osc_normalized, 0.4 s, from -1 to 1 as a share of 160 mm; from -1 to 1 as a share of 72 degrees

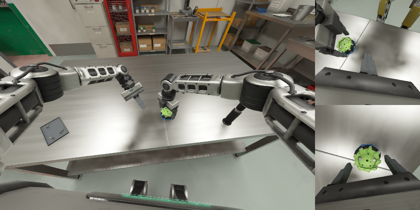R 483 -15 36, 0 -1 -100, -73 -68 0, 96. L 471 118 81, -40 -54 -74, -48 81 -33, 0. Base. Head 5 50. Camera 116 7 528, 64 6 -77, 9 -100 0

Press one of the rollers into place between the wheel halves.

[0.000, 0.000, 0.000, 0.000, 0.000, 0.000, -0.75, 0.015, -0.208, -0.084, -0.113, 0.059, 0.168, 1.00, 0.000, 0.000, 0.000, 0.000, 0.000]
